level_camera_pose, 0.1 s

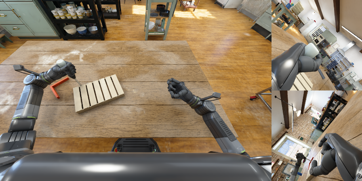R 171 400 271, -98 -21 -6, -6 0 100, 30, tips 16 16 107, 16 78 107, 6 44 74, -10 40 66, -21 39 59. L -327 342 350, 96 -9 -26, -24 15 -96, 0, tips 35 -63 103, 20 -37 69, 6 -35 69, -9 -31 64, -21 -30 62. Base. Head 0 53. Camera 1325, 0 85 53, 100 0 0
R543600318402479494494500600030t500500500i500500500m500500500r500500500l500500500 L418586337596491474476515404000t500500500i500500500m500500500r500500500l500500500 B500500500 E500500

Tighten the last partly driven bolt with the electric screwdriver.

R543600318403479494494500600029t499500500l501500500 L418586338596490474476515404000t499498499i501491487m500489491r499488489l499489486
